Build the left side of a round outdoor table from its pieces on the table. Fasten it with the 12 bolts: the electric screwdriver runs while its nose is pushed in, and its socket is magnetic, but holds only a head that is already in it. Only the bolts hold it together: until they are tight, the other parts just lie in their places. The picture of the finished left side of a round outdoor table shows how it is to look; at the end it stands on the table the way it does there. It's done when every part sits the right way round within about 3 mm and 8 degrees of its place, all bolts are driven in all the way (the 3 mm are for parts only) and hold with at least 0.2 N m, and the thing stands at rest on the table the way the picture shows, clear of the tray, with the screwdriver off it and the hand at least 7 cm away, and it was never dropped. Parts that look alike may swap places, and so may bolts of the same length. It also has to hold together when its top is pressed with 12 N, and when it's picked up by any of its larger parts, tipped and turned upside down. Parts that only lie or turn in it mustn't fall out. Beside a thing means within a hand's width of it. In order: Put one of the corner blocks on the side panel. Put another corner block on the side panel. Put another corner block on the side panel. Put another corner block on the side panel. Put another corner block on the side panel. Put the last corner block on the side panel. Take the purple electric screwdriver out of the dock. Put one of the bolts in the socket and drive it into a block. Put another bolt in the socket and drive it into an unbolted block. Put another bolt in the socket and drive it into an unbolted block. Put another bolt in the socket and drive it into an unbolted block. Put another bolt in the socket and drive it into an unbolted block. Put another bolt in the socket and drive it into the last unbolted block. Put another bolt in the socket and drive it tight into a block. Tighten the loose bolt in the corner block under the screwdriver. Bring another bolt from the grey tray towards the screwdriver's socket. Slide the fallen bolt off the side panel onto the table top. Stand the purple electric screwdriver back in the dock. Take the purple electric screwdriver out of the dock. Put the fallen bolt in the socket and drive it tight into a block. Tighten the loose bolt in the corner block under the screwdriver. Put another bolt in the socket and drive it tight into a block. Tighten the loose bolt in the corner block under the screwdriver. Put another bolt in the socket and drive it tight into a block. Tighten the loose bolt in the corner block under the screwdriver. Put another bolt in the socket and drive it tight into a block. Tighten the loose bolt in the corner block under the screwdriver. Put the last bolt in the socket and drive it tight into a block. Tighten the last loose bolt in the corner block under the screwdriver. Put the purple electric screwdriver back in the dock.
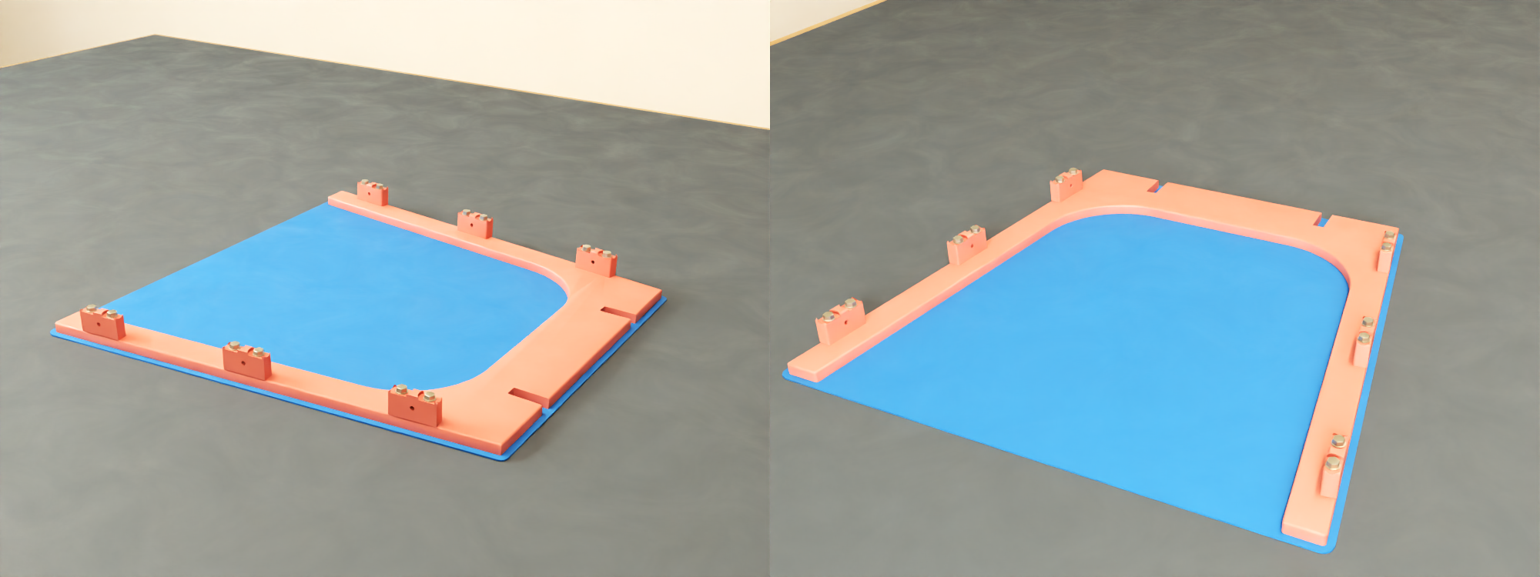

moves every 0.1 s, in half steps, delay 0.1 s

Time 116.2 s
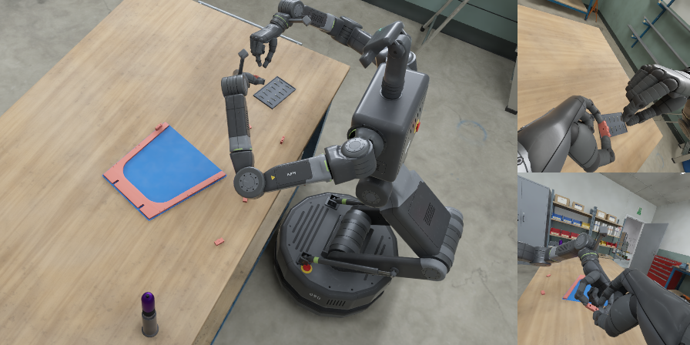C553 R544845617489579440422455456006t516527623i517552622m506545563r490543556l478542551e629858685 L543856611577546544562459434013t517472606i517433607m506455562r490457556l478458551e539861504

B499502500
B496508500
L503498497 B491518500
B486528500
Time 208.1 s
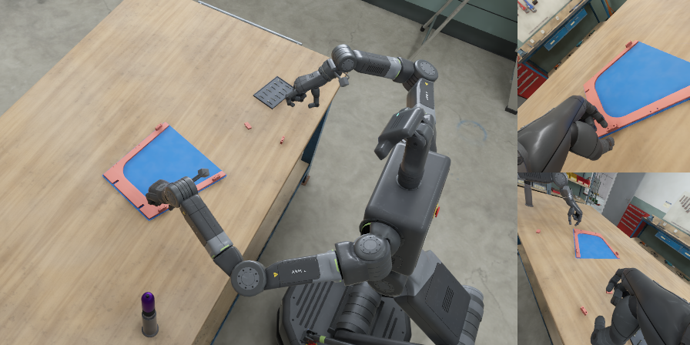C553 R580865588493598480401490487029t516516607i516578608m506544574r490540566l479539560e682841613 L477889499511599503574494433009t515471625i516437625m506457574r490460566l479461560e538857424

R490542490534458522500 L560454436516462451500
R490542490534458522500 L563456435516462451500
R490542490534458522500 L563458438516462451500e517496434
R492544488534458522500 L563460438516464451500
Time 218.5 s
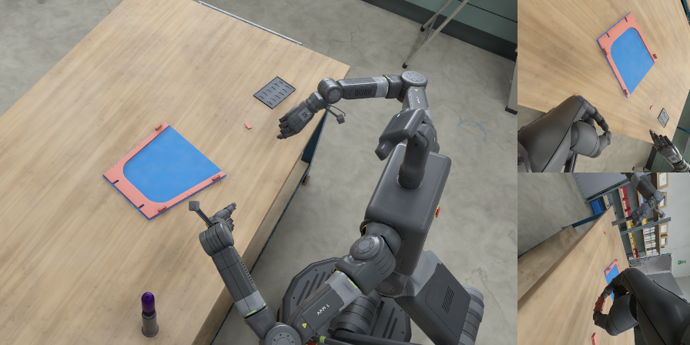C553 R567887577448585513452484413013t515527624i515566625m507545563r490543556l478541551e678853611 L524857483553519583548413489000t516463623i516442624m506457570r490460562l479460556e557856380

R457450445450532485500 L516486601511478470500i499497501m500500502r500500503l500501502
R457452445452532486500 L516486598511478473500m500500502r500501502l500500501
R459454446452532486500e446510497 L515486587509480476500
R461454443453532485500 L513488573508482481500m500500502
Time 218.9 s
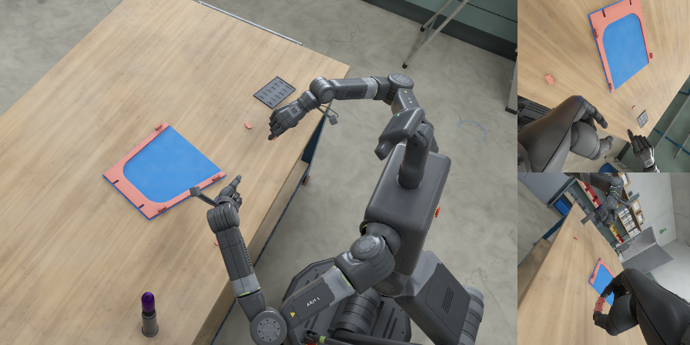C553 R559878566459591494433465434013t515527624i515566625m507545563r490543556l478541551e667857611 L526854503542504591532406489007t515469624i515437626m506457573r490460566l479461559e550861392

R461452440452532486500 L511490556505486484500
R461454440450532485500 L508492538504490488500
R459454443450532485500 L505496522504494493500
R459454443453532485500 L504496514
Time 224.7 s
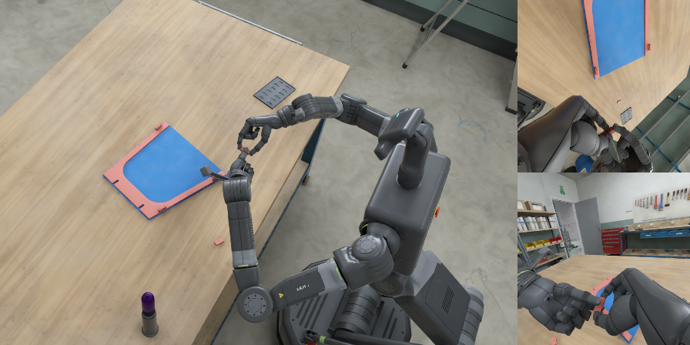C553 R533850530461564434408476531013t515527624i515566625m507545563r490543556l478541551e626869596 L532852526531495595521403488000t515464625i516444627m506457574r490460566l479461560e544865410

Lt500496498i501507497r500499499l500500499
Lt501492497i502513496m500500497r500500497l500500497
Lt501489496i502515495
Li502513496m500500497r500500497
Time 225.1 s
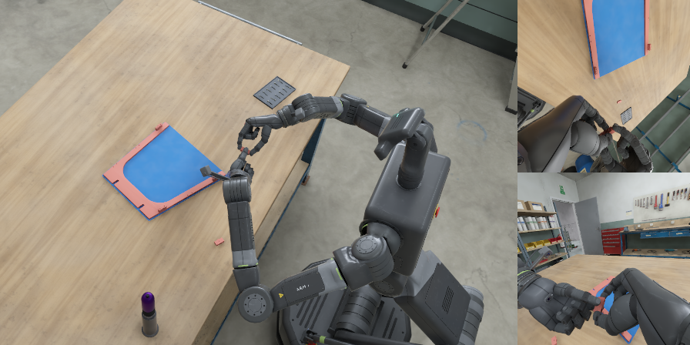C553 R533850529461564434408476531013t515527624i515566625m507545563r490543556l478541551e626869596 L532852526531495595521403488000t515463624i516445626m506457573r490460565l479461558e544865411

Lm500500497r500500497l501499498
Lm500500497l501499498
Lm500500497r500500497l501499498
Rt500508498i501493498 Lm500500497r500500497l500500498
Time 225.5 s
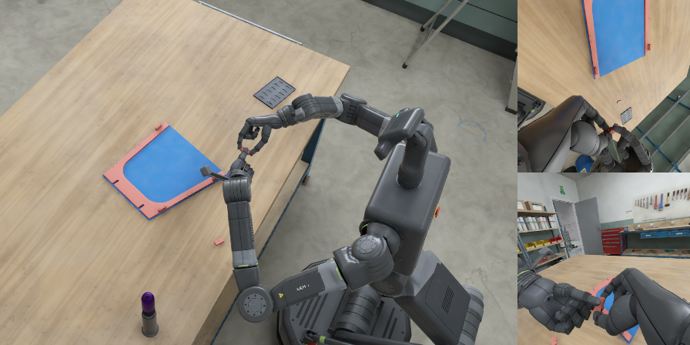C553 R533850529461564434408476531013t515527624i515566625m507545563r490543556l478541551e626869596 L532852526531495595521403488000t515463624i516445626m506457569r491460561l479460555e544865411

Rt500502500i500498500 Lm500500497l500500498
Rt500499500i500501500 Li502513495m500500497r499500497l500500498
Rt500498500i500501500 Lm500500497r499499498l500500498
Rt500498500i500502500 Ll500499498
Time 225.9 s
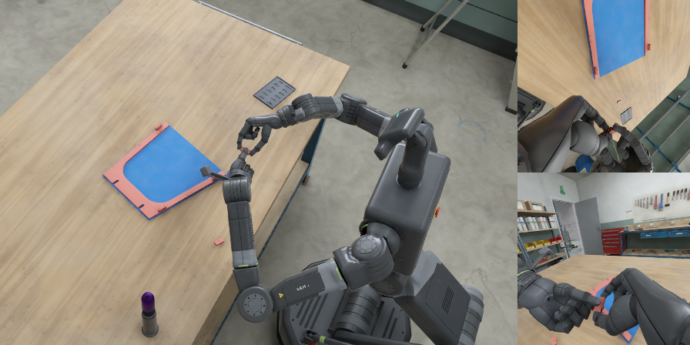C553 R533850530461564434408476531015t515526624i515567626m507545563r490543556l478541551e626869596 L532852526531495595521403488000t515463624i516445626m506457566r491460559l479460553e544865411

Rt500498500i500502500 Lm500499498r500499499
Rt500494500i500507500m500499502r500499502l500499501 Li502512496r500499499l500499499
Rt500492500i500509500m500499506r500499504l500499503 Lm500499499r500499499
Rm500498507l501498507
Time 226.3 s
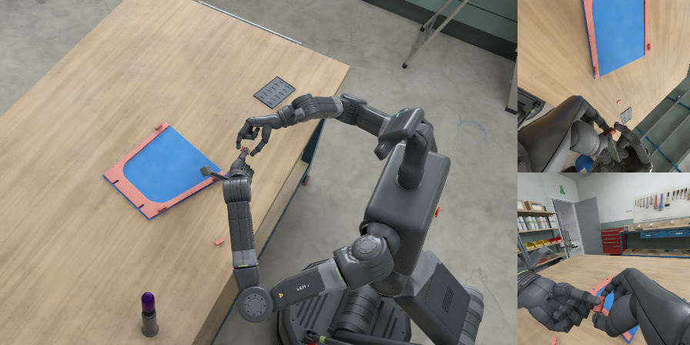C553 R533851530461564434408476531021t515522624i515572626m507544564r490542557l478541551e626869596 L532852526531495595521403488000t515463624i516446626m506456563r490459557l478458551e544865411

Rm500499507r500499506 Lr500498499
Rm499500506l500500503
Rr500499505l500500502
Rr500500502l500500502
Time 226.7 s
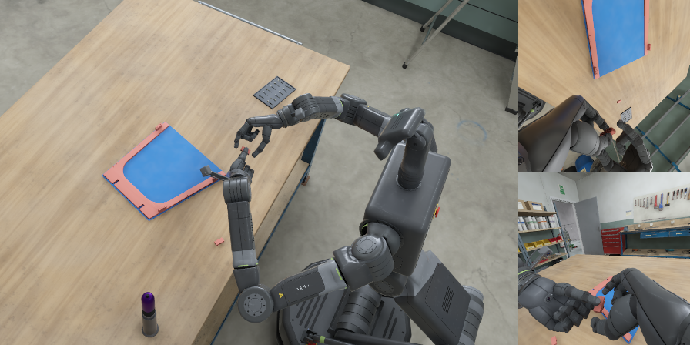C553 R533851530461564434408476531029t515516624i515577626m506543572r490541563l479540557e626869596 L532852526531495595521403488000t515463624i516446626m506455563r490457556l478458551e544865411

Rr500500502
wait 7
R503494503 L501498496
R508486509 L497498485
R516480521501500498500 L490502474497502503500
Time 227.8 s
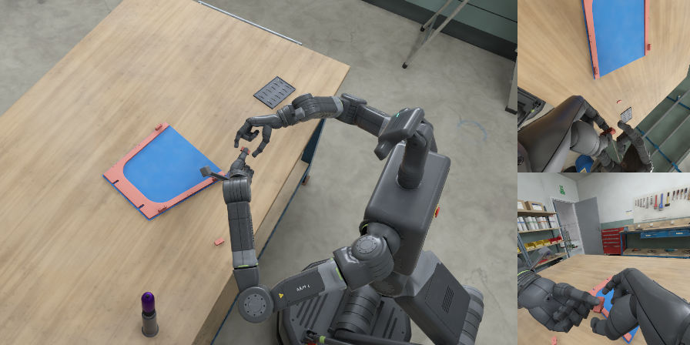C553 R533850530461564434408476531029t515516624i515577626m506543573r490541566l479539559e626869596 L532852525531495595521403488000t515463624i516446626m506455563r490457556l478458551e544865410

R531482535504500495500e528474528 L481508466496510512500
R542488550508498494500 L470516468494518523500
R556498564513494490500m500500501 L464524481489528535500
R566506574516492487500 L461530494486534543500
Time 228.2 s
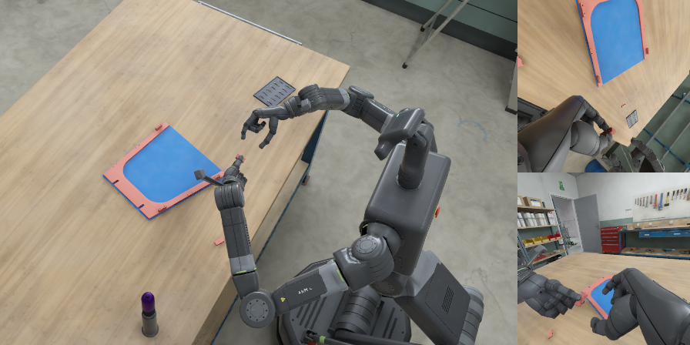C553 R539848538463568437407477530029t515516624i515577626m506543574r490541566l479539559e632865601 L527855519539502592530405489000t515463624i516446626m506455563r490457556l478458551e545864407

R572510582517492485500 L459532503485538547500
R574514586518492484500 L459532503485538547500
R574516583518492484500 L460532501485538547500
R574516581518492484500 L462532502486538548500
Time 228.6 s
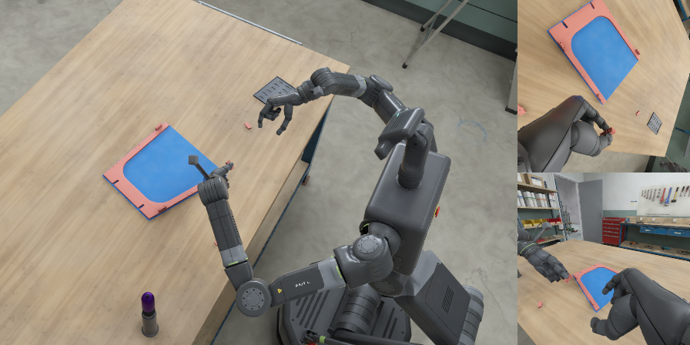C553 R554851554474578444404484522029t515516624i515578626m506543574r490541566l479539559e648859609 L519863519557525578555417487000t515463624i516446626m506455563r490457556l478458551e542861413

R572516579518492484500 L463532501486538548500
R570516578518492484500 L463530501485538547500
R569516577518492484500 L465530502484538549500
R566514574519494487500 L466532503485538550500
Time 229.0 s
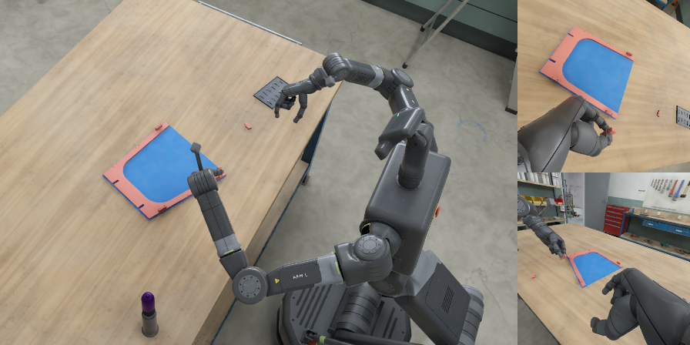C553 R566854568484586452402490516029t515516624i515578626m506543574r490541566l479539559e664853612 L513870519563549561572434478000t515463624i516446626m506455563r490457556l478458551e539858420

R561512565516494487500 L469532503486536548500e492482522
R553510556514494489500 L466532503486536548500
R538506542510496490500 L466532503486538548500
R526506529508496494500 L467534502486538548500
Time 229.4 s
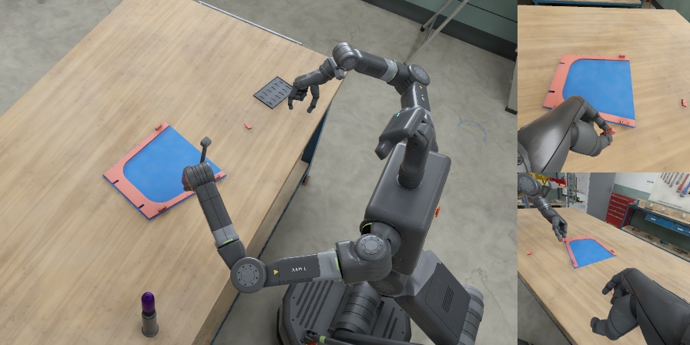C553 R580858584494592462401498511029t515516624i515578626m506543574r490541566l479539559e677847613 L505878519554576536583460461000t515463624i516446626m506455563r490457556l478458551e538854425

R516502518504498495500 L470534502486538548500
R508500512504500498500 L470534502485536547500
L470536502485536547500
R503498500501500498500 L472534500486536545500
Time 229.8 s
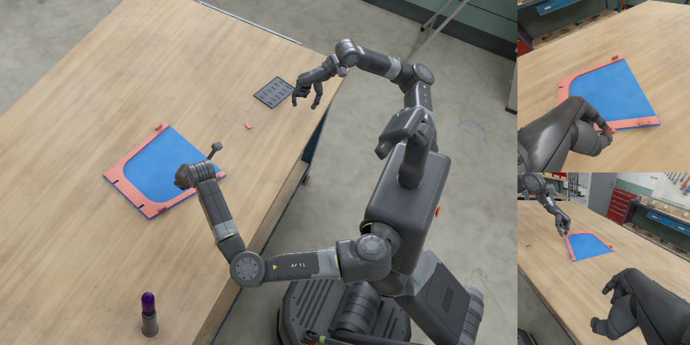C553 R582859588496593465401500510029t515516624i515578626m506543574r490541566l479539559e680845612 L497886519533593515580481442000t515463624i516446626m506455563r490457556l478458551e537854428

R503498500 L476532498489534542500
L480528499491528536500
L486522499493520528500
L488514498495514519500
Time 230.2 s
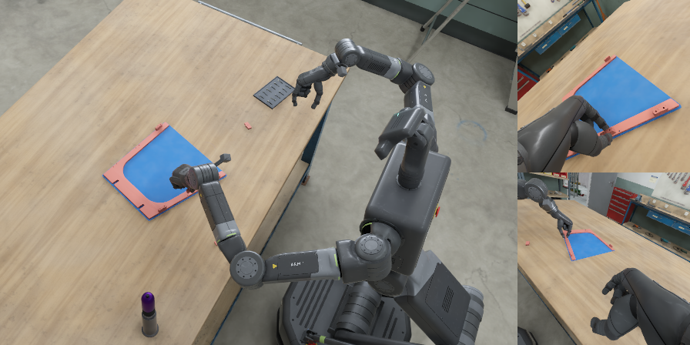C553 R583859588497593465401501510029t515516624i515578626m506543574r490541566l479539559e680845612 L492893519508600503568496427000t515463624i516446626m506455563r490457556l478458551e537855429

L491508498497510510500
L494504498499506507500
hold
L500498497500502503500t502489496
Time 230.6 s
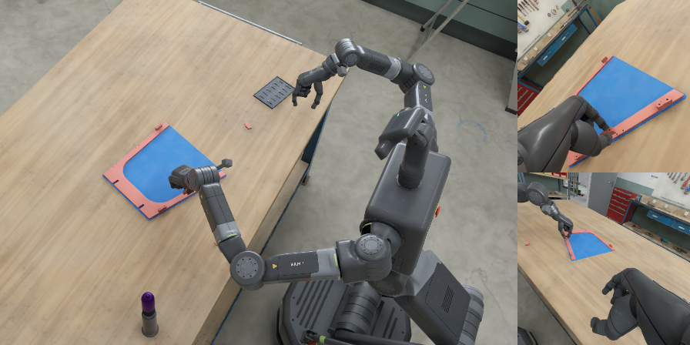C553 R583859588497593465401501510029t515516624i515578626m506543574r490541566l479539559e680845612 L490895519501600501564500423000t515463624i516446626m506455563r490457556l478458551e538856429

hold
L501498498
hold
hold
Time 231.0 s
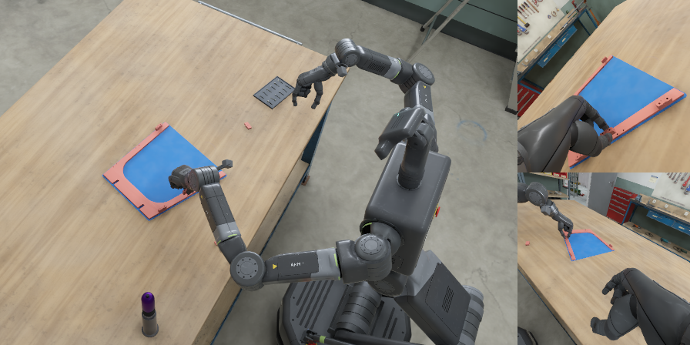C553 R583859588497593465401501510029t515516624i515578626m506543574r490541566l479539559e680845612 L490895519500600500563500422000t515463624i516446626m506455563r490457556l478458551e538856428

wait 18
L503500500502498501500
L507504501503498503500
L509506502505498504500
L509506502507498504500
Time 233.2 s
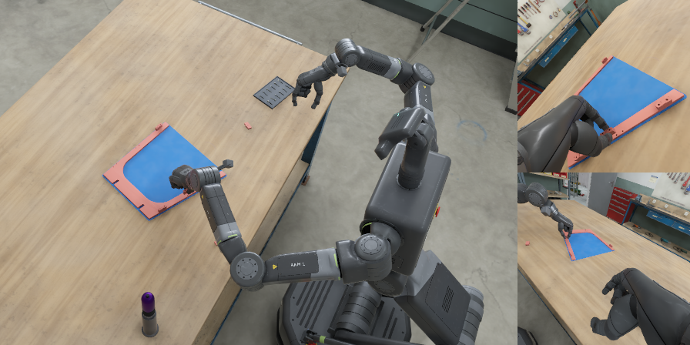C553 R583859588497593465401501510029t515516624i515578626m506543574r490541566l479539559e680845612 L490895519500600501564501423000t515463624i516446626m506455563r490457556l478458551e538857428

L507506504507498504500
L507506504507498504500
L507506504505498504500e501504493
L507506501505498504500
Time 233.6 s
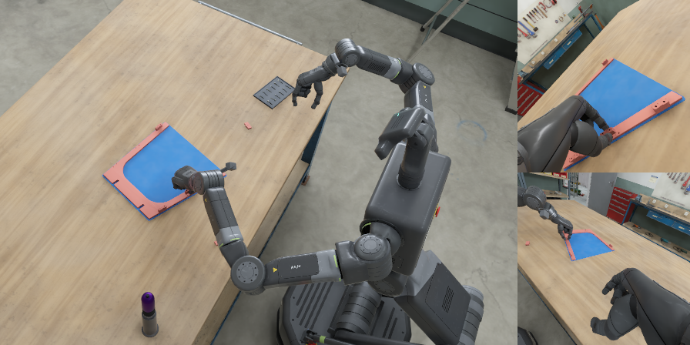C553 R583859588497593465401501510029t515516624i515578626m506543574r490541566l479539559e680845612 L492897520497600506565506424000t515463624i516446626m506455563r490457556l478458551e539859426

L504506501
L503510500t501489497
L501510498
L500508497
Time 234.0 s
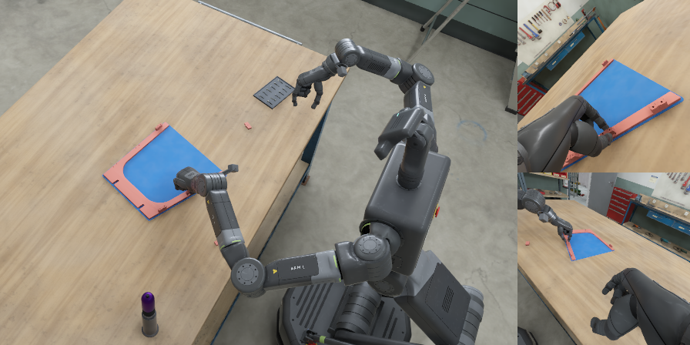C553 R583859588497593465401501510029t515516624i515578626m506543574r490541566l479539559e680845613 L492899521495600508565509425000t515463624i516446626m506455563r490457556l478458551e539860425

L500506497
hold
L501502498
L501502498
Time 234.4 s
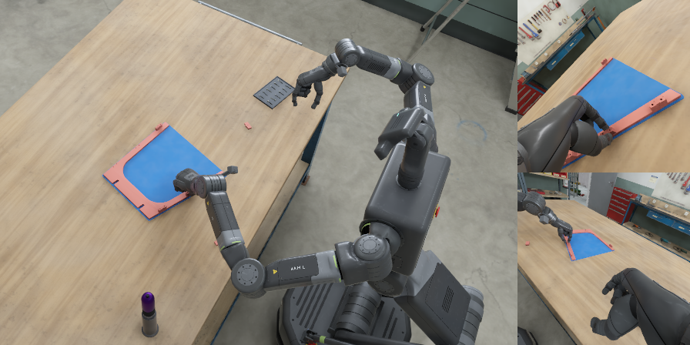C553 R583859588497593465401501510029t515516624i515578626m506543574r490541566l479539559e680845613 L492901521495600508565509425000t515463624i516446626m506455563r490457556l478458551e539860425

hold
hold
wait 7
Lt501494498i501506498
Lt501500500i500501500
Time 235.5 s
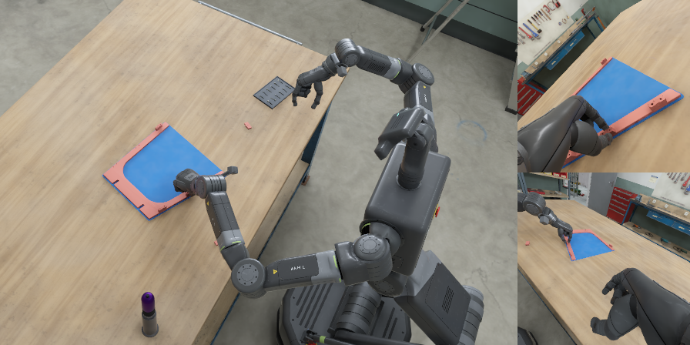C553 R583859588497593465401501510029t515516624i515578626m506543574r490541566l479539559e680845613 L492901521495600508565509425000t515463624i516446626m506455563r490457556l478458551e539861425

Lt500501500i500499500
Lt500502500i500499500
Lt500502500i500498500
Lt500503500i500497500
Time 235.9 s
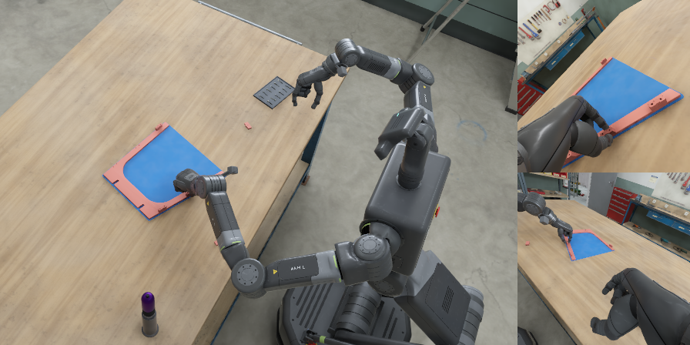C553 R583859588497593465401501510029t515516624i515578626m506543574r490541566l479539559e680845613 L492901521495600508565509425001t515465624i516444626m506455563r490457556l478458551e539861425

Lt500507500i499490499m500502503r500501504l500502502
Lt500505500i499492499m500503505l501503503
Lt500502500i499495499m500501507r500502507l500502505
Lm500500504
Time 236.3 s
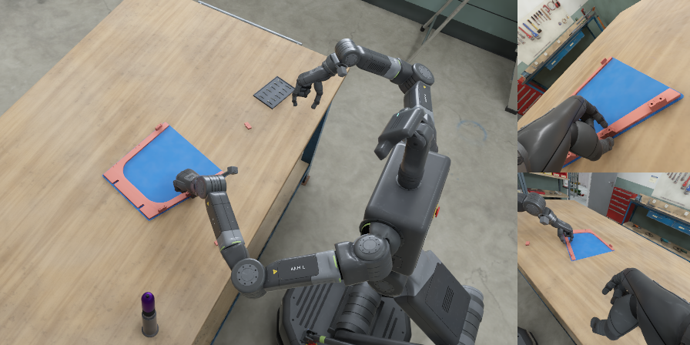C553 R583859588497593465401501510029t515516624i515578626m506543574r490541566l479539559e680845613 L492901521495600508565509425009t515471624i515436625m506458567r490458559l479461553e539861425

Lm500500503r500500503l500500502
Lm500500502r500500502l501500502
Lm500500502r500500502
Lm500500502
Lm500500502l500500502
Lm500500502r500501501
Lm500499502
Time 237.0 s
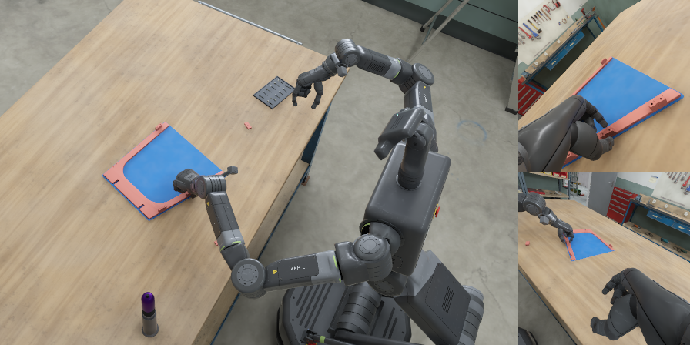C553 R583859588497593465401501510029t515516624i515578626m506543574r490541566l479539559e680845613 L492901521495600508565509425008t515470624i515436625m506458572r490459565l479461558e539861425

Ll500500501
hold
Lm500499501
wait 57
R500500497 L501494498
R490508500503506500500 L501482498
R480518502505514497500 L504468495
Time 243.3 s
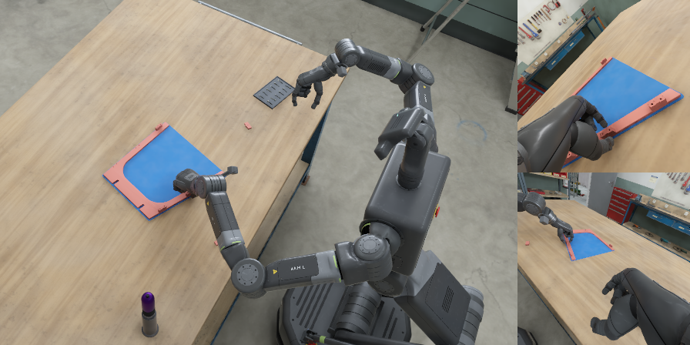C553 R582859588497594465401501510029t515516624i515578626m506543574r490541566l479539559e680845613 L492901521495600508565509425009t515470624i515436625m507456574r490460566l479461560e539861425

R465530505508522496500e469512503 L508454484503502500500
R451544509511530493500 L515442469507506498500
R436558512515542491500 L527438442508510496500
R425566516516548490500 L537440419511514496500
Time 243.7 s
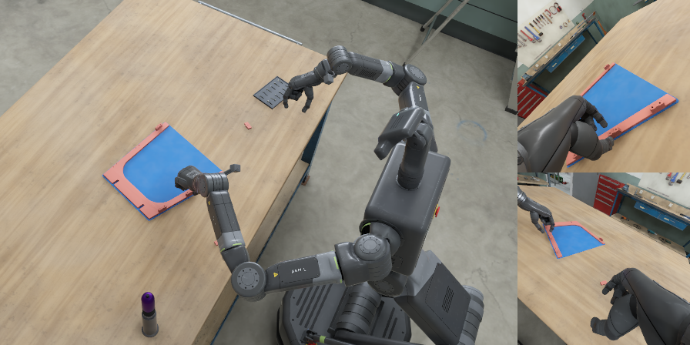C553 R574867591495595471404504527029t515516624i515578626m506543574r490541566l479539559e674848613 L494891517496599511563511423009t515470624i515436625m507456574r490460566l479461560e539858422

R421570518519552490500 L543446406512518494500
R420572520519554490500 L544448405515518494500e533476390
R417572520520554491500 L546450406515518494500
R420570520519552490500 L547450404513518493500
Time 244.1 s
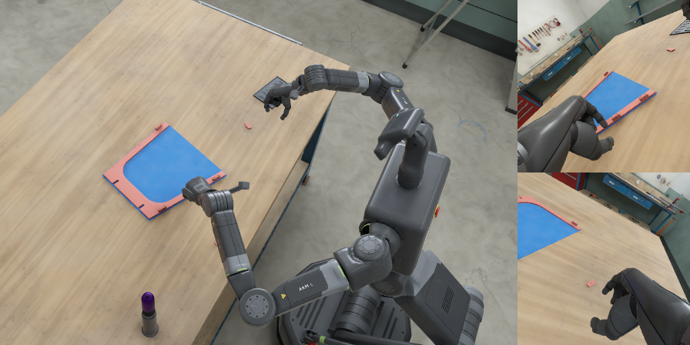C553 R561880595495598482417506555029t515516624i515578626m506543574r490541566l479539559e656856611 L502882502500598518556515419009t515470624i515436625m507456574r490460566l479461560e543854402

R426566517518546491500 L549450405513520493500
R438554516515540491500 L549446405513520493500
R453542513512530494500 L549446405513520493500
R467530509508522496500 L546446409515518494500
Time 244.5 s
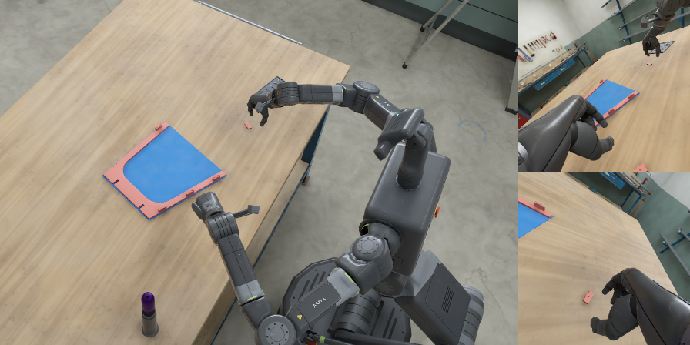C553 R545894599498600495441503581029t515516624i515578626m506543574r490541566l479539559e637862604 L512871482507596528545522413009t515470624i515436625m507456574r490460566l479461560e553849382

R479520506507514498500 L539452418512516494500
R487512503504510498500 L533460431511514496500
R493506502 L525468451508512496500
R496502502 L519476464505508497500
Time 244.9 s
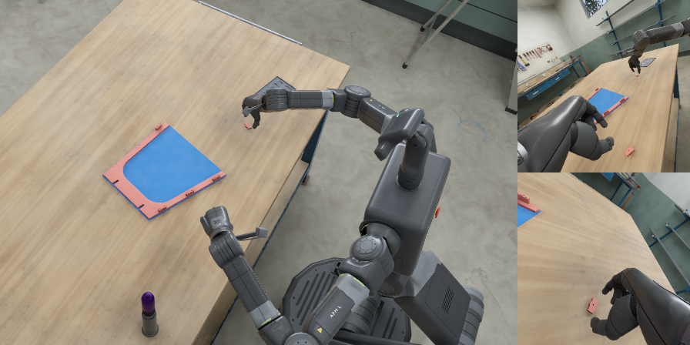C553 R540898600500600498449501586029t515516624i515578626m506543574r490541566l479539559e630864600 L520862467512593535537528411009t515470624i515436625m507456574r490460566l479461560e565842369

R499500502502502501500 L512484476
L507488485501502498500
L505492494501502498500
R503498500 L504494495
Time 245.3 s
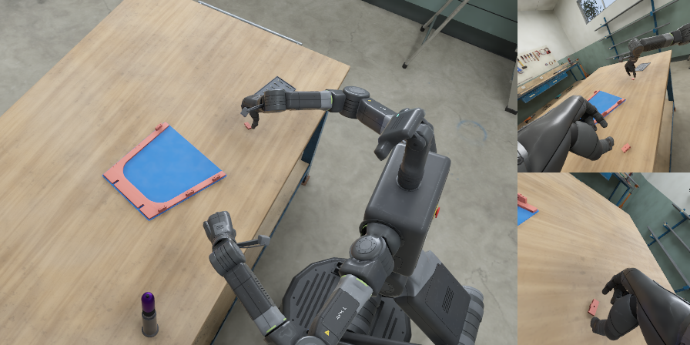C553 R540898601500600499450500586029t515516624i515578626m506543574r490541566l479539559e629864599 L522859462515592536534530411009t515470624i515436625m507456574r490460566l479461560e570838365

hold
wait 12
Ri500501500
Rt500495501i500506501
Rt500485502i500516501
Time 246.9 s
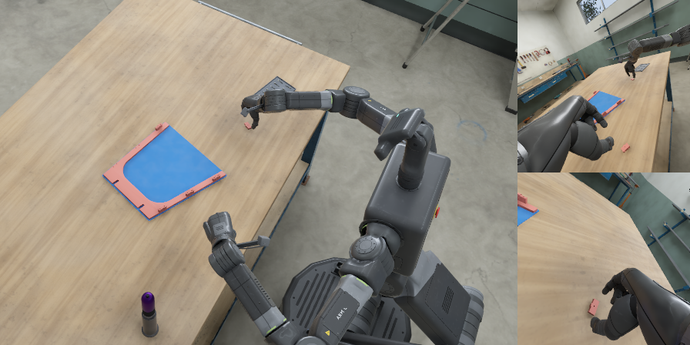C553 R540898600500600499450501586029t515516624i515578626m506543574r490541566l479539559e629864600 L522859462515592536534530411009t515470624i515436625m507456574r490460566l479461560e570838365

Rt500478500i500522499
Rt500477498i500521497
hold
hold
